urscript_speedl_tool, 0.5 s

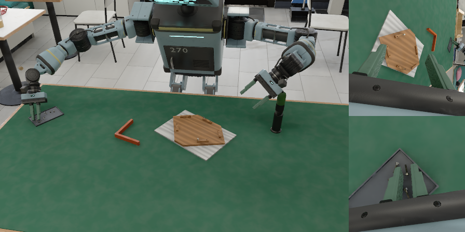R -716 974 1367, 9 76 -64, -99 0 -14, 15. L 275 768 1165, -76 61 -20, -64 -67 38, 69. Base. Camera 1752, -2 59 81, 100 4 0

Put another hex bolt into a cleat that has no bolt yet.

speedl(in_tool([-0.001, 0.000, 0.000, 0.01, 0.00, 0.01]), a=5) # right
rq_move(255) # right
speedl(in_tool([0.000, 0.000, 0.000, 0.00, 0.00, 0.00]), a=5) # left
rq_move(95) # left
set_base([0.000, 0.000, 0.000])
